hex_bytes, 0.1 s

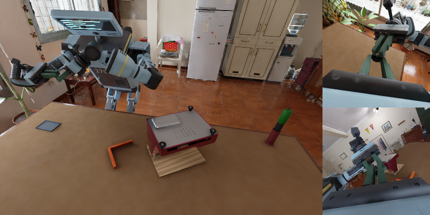R -484 287 694, 97 -10 -21, -17 34 -92, 8. L -462 304 694, -81 58 -11, -11 3 99, 28. Base. Camera 649, 2 55 83, 100 -3 0

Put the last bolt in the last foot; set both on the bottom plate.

800800800800800800C9E800800800800800800FFF800800800
